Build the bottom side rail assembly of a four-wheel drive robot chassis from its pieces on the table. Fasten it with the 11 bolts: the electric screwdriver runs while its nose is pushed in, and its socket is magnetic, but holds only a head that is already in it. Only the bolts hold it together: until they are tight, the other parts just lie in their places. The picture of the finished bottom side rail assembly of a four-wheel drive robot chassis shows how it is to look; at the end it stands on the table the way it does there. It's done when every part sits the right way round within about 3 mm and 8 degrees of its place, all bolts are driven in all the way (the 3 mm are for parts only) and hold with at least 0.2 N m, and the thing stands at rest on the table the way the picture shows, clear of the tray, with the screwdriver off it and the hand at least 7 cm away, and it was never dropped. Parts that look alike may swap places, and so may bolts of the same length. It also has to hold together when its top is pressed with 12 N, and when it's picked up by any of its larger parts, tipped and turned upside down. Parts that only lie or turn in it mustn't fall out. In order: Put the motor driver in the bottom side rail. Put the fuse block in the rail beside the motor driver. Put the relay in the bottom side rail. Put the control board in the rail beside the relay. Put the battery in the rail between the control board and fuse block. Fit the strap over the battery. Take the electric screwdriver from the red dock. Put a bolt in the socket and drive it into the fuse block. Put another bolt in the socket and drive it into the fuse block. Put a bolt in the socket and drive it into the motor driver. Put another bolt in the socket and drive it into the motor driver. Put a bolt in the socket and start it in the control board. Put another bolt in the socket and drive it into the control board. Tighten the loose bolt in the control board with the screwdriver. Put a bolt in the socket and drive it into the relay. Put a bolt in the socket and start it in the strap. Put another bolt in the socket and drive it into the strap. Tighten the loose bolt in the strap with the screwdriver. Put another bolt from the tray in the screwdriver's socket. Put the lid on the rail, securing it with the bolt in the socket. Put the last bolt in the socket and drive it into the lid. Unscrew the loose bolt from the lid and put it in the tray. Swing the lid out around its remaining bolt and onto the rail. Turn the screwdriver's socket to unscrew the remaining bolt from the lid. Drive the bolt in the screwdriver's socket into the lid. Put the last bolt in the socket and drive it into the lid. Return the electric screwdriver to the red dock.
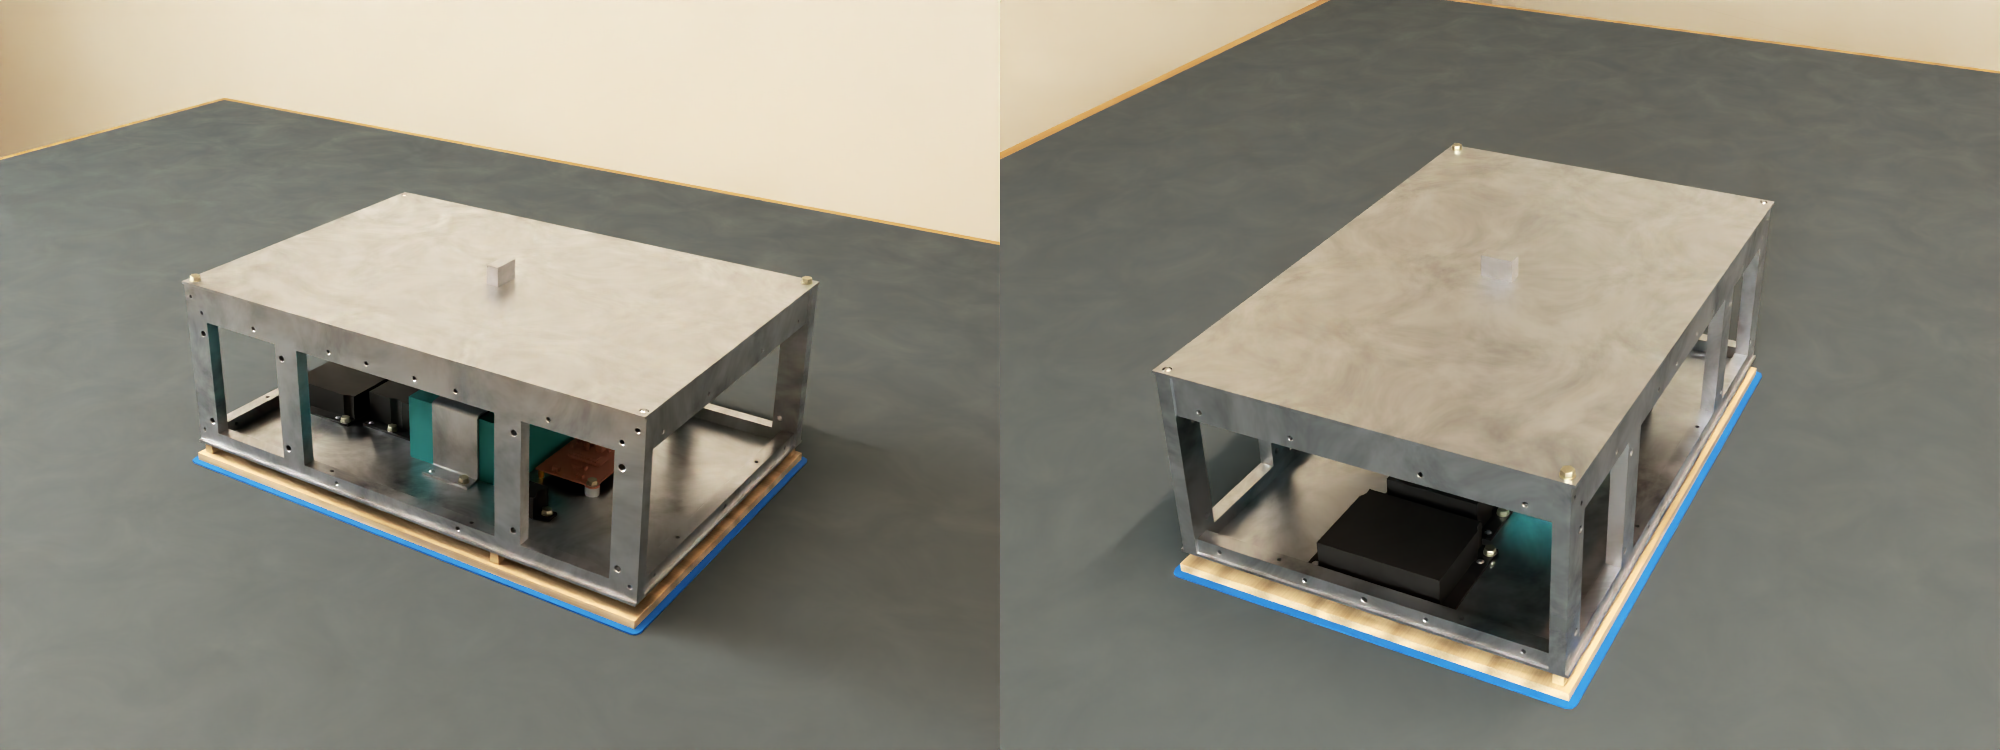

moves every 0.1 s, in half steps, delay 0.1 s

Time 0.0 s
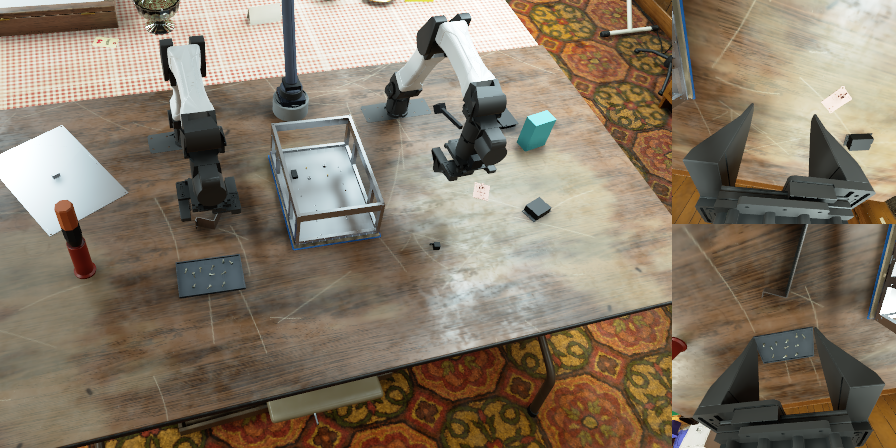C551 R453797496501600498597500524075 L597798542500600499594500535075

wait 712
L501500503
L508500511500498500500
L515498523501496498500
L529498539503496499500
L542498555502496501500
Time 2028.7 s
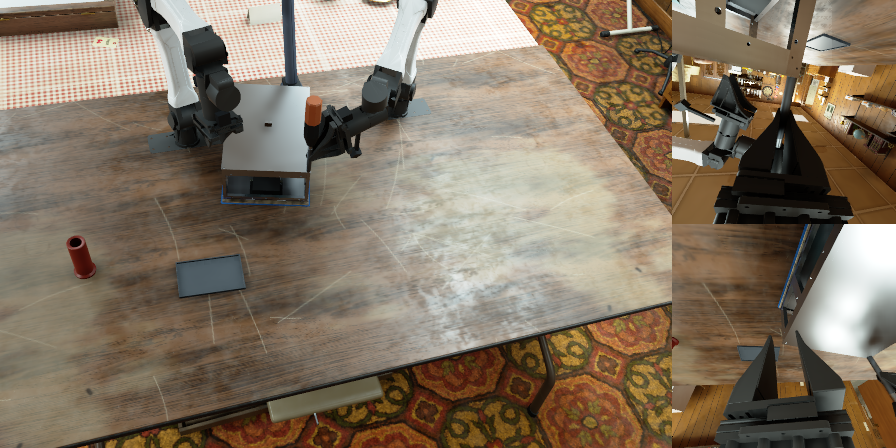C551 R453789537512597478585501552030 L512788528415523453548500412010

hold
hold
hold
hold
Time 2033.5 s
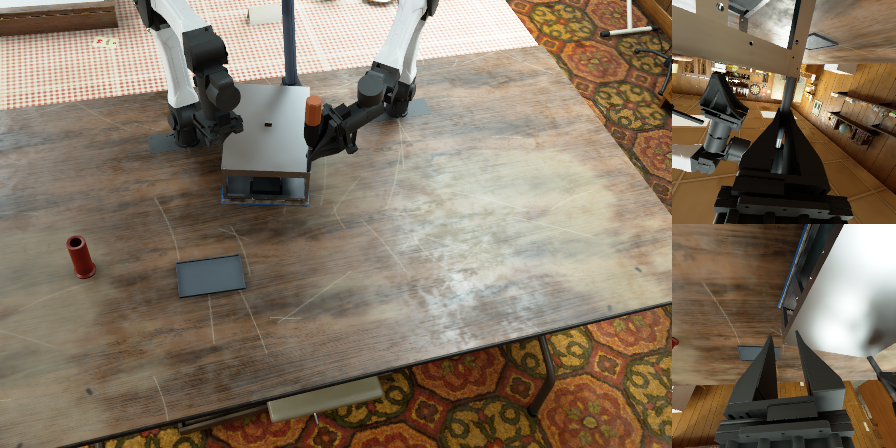C551 R453789537512597478585501552030 L512788528421523444558500418010

hold
hold
hold
hold
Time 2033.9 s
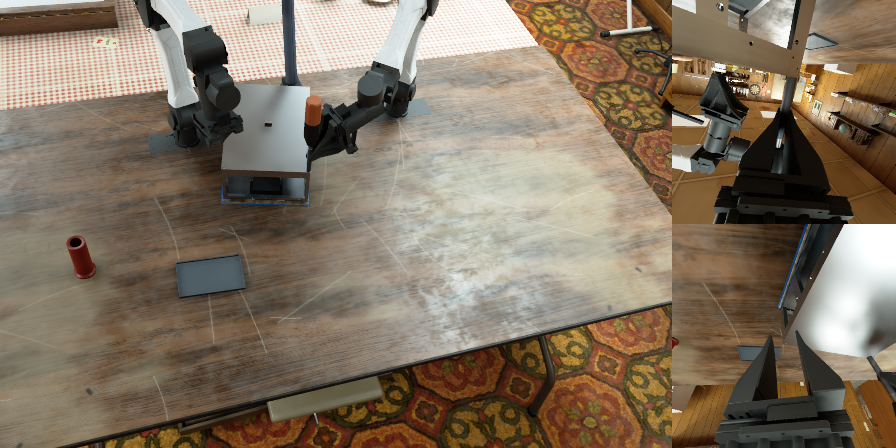C551 R453789537512597478585501552030 L512788528421523444558500418010

hold
hold
hold
hold
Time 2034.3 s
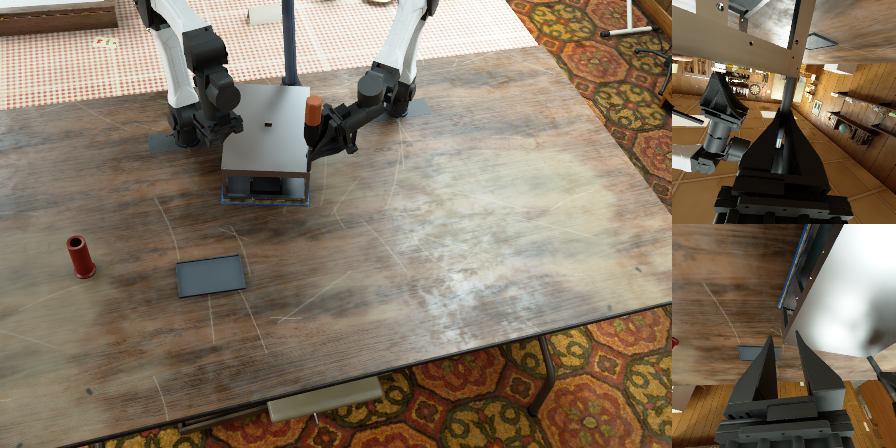C551 R453789537512597478585501552030 L512788528421523444558500418010

hold
hold
hold
hold
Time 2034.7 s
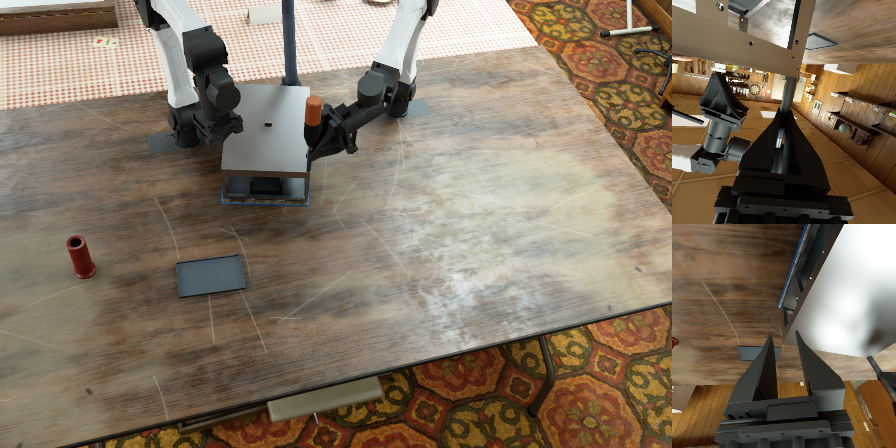C551 R453789537512597478585501552030 L512788528421523444558500418010

hold
hold
hold
hold
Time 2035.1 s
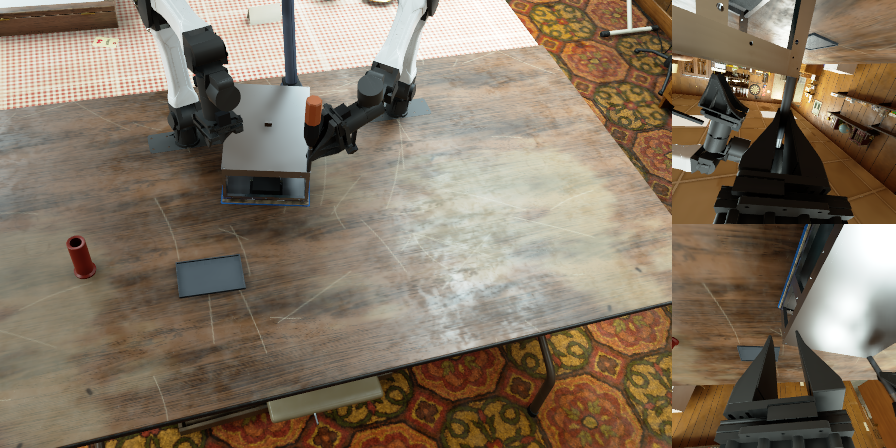C551 R453789537512597478585501552030 L512788528421523444558500418010

hold
hold
hold
hold
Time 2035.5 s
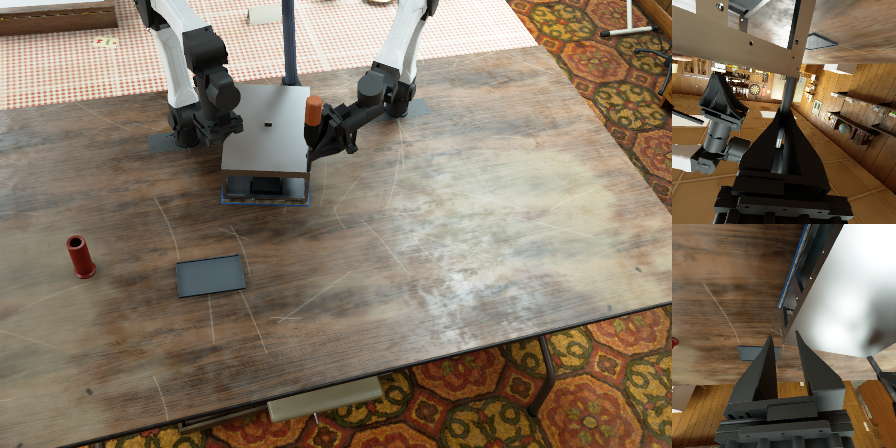C551 R453789537512597478585501552030 L512788528421523444558500418010

hold
hold
hold
hold
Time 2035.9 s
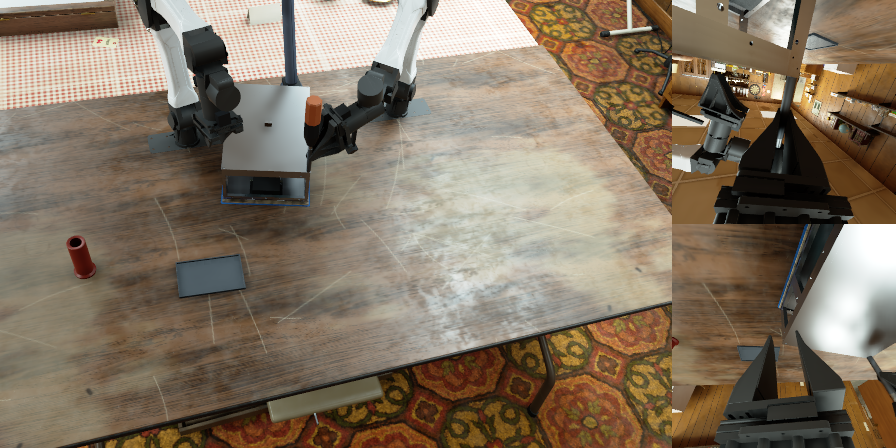C551 R453789537512597478585501552030 L512788528421523444558500418010

hold
hold
hold
L499498502501498503500
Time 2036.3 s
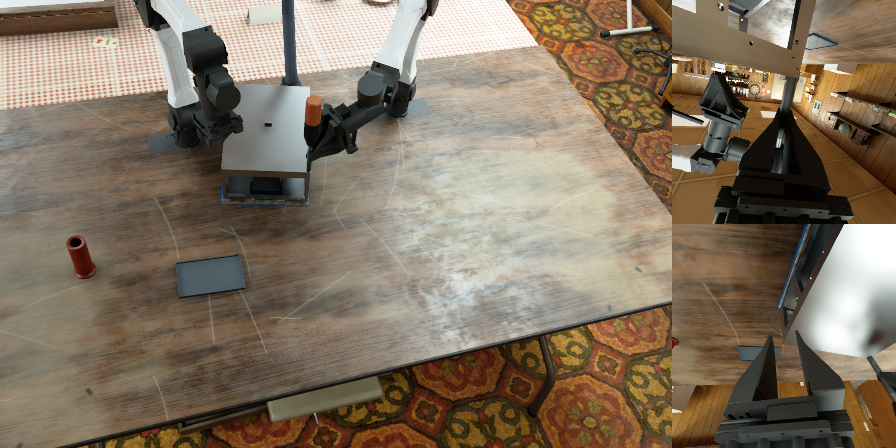C551 R453789537512597478585501552030 L512788528421523444558500418010

L499498502501494503500
L499498502501490503500
L501500503502490501500
hold
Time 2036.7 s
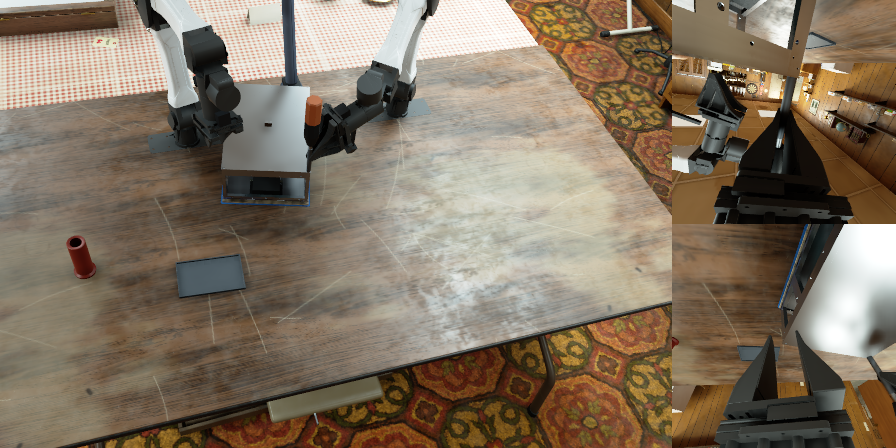C551 R453789537512597478585501552030 L512788528422523441561500420010

hold
hold
hold
hold
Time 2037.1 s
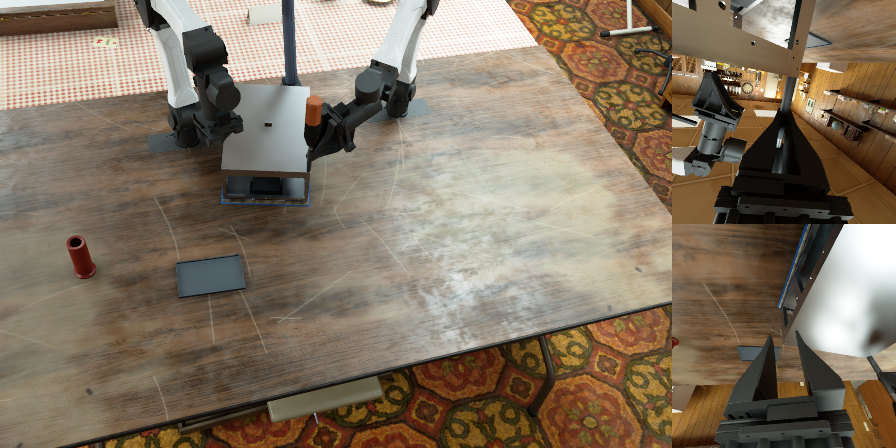C551 R453789537512597478585501552030 L512788528424523439563500422010

hold
hold
hold
hold
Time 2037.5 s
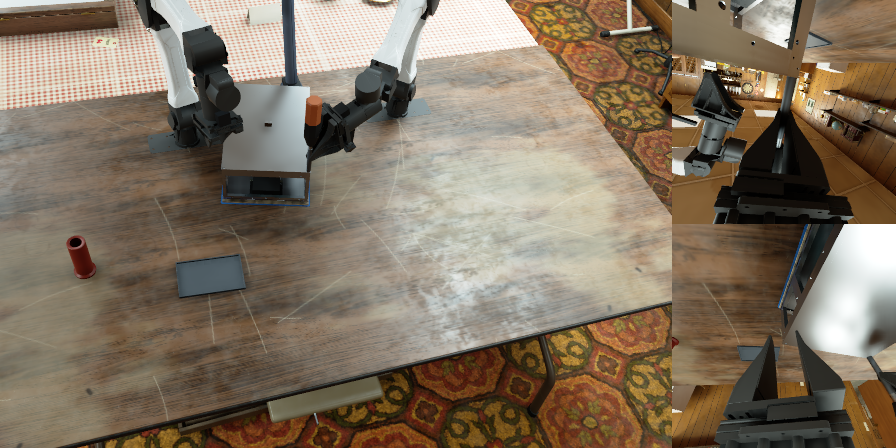C551 R453789537512597478585501552030 L512788528424523439563500422010

hold
hold
hold
hold
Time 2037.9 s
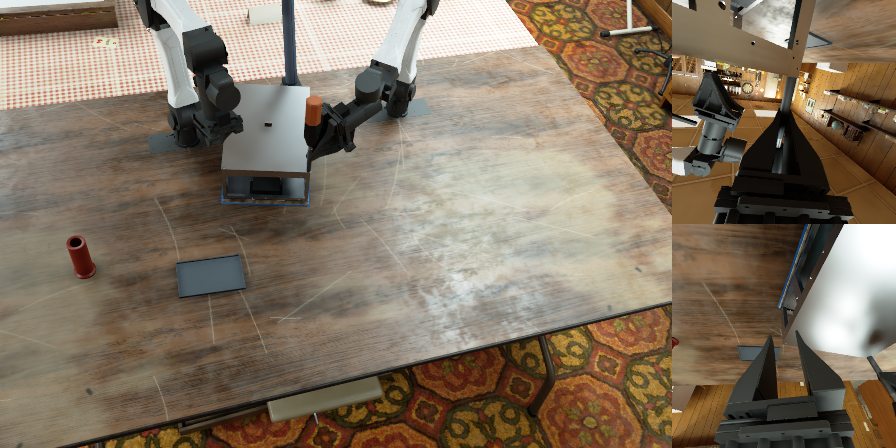C551 R453789537512597478585501552030 L512788528424523439563500422010

hold
hold
hold
hold
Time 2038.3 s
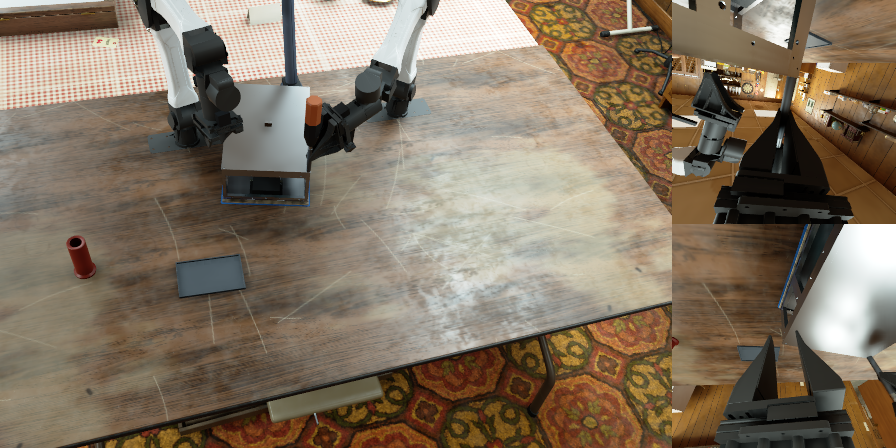C551 R453789537512597478585501552030 L512788528424523439563500422009

L498498504501498503500
L498498504501494503500
L499500502502492501500
L499500502502490501500
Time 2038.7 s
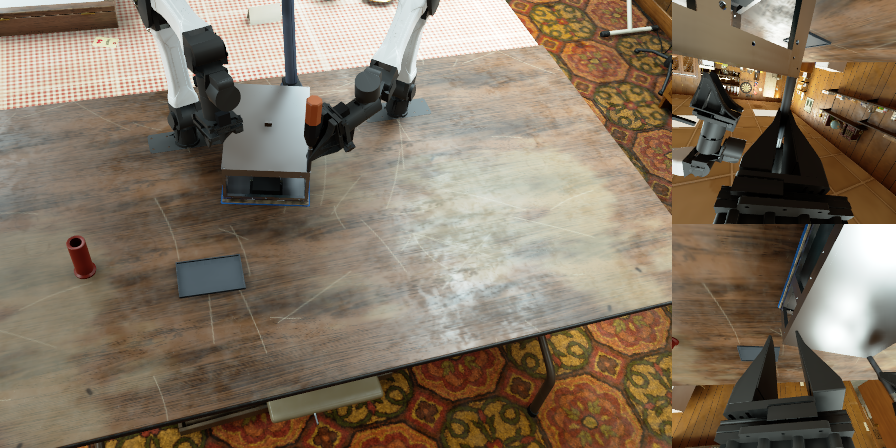C551 R453789537512597478585501552030 L512788528425522437564500423009

L499500502502492501500
hold
hold
hold
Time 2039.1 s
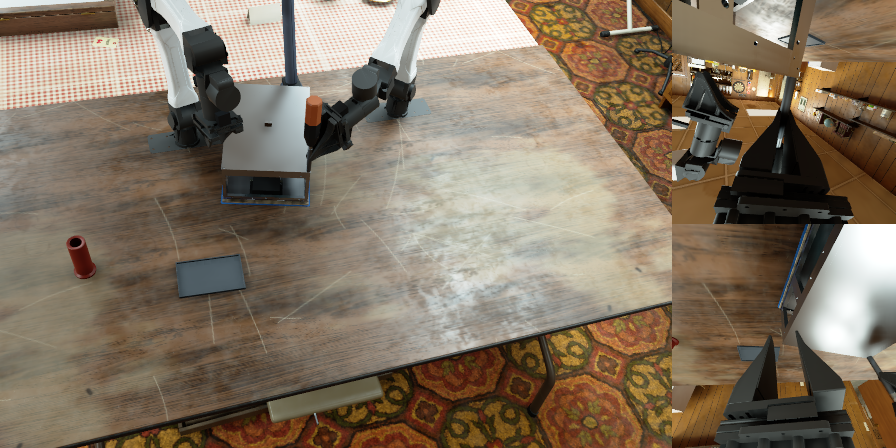C551 R453789537512597478585501552030 L512788528429523434568500427009

R500500500
hold
hold
hold
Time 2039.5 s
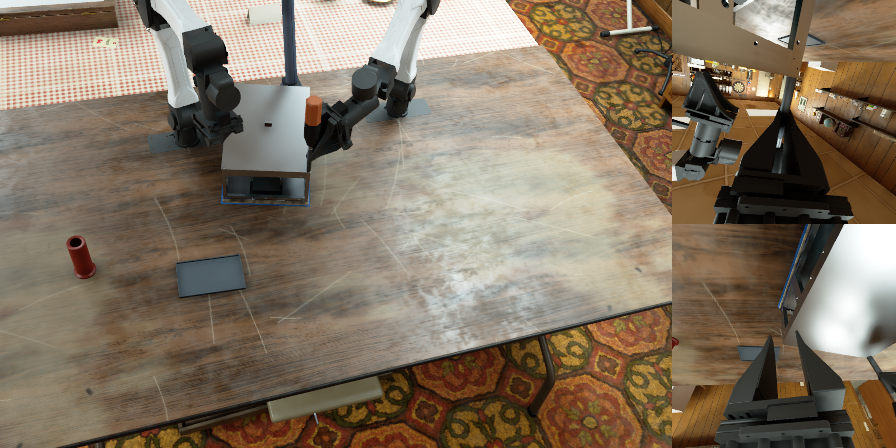C551 R453789537512597478585501552030 L512788528429523434568500427009

hold
hold
hold
hold
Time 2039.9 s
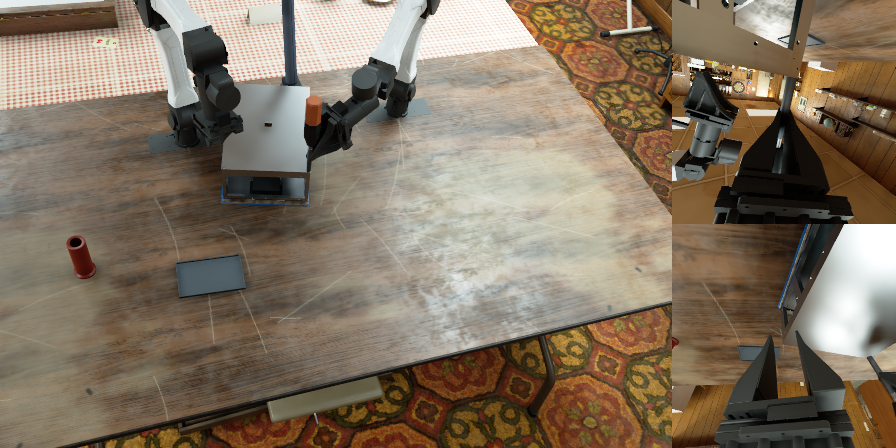C551 R453789537512597478585501552030 L512788528429523434568500427009

hold
hold
hold
hold
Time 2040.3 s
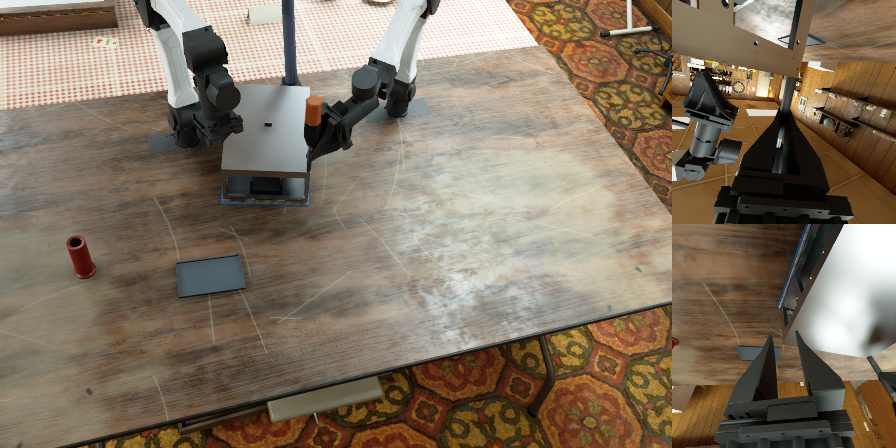C551 R453789537512597478585501552030 L512788528429523434568500427009

hold
hold
L498498504501498503500
L498500504501496503500
